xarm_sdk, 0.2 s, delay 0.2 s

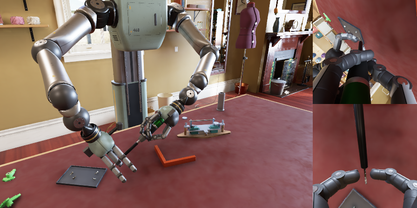R 515 -357 803, -1 50 -87, 100 0 0, 15, tips 0 -17 128, 23 102 129, 0 16 130, -23 103 129. L 520 -226 869, 3 -86 -51, 67 40 -63, 22, tips 0 11 145, 23 5 140, 0 -29 148, -23 4 140. Base. Camera 1122 -569 1256, -79 50 -35, 54 84 -2
right.set_servo_cartesian([515.0, -357.1, 803.1, -179.7, -30.1, 90.1])
right.set_gripper_position(100)
right.move_thumb(0.0, -16.9, 128.4)
right.move_index(23.0, 102.1, 129.3)
right.move_middle(0.0, 15.6, 130.4)
right.move_ring(-23.0, 102.9, 129.0)
left.set_servo_cartesian([520.1, -226.1, 868.6, -128.9, 35.8, 156.7])
left.set_gripper_position(150)
left.move_thumb(0.0, 10.6, 145.2)
left.move_index(23.0, 4.7, 140.1)
left.move_middle(0.0, -29.3, 148.2)
left.move_ring(-23.0, 4.3, 140.4)
base.move(0.0, 0.0, 0.0)

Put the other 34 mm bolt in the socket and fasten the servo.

right.set_servo_cartesian([514.7, -366.3, 819.0, -179.8, -30.1, 90.1])
right.set_gripper_position(99)
right.move_thumb(0.0, -17.3, 128.4)
right.move_index(23.0, 101.8, 129.8)
right.move_middle(0.0, 15.4, 130.2)
right.move_ring(-23.0, 102.7, 129.4)
left.set_servo_cartesian([519.9, -226.1, 869.3, -128.9, 35.8, 156.8])
left.set_gripper_position(48)
left.move_thumb(0.0, -14.3, 131.2)
left.move_index(23.0, 3.9, 140.1)
left.move_middle(0.0, 8.7, 133.3)
left.move_ring(-23.0, 4.9, 140.3)
base.move(0.1, 0.1, 0.0)
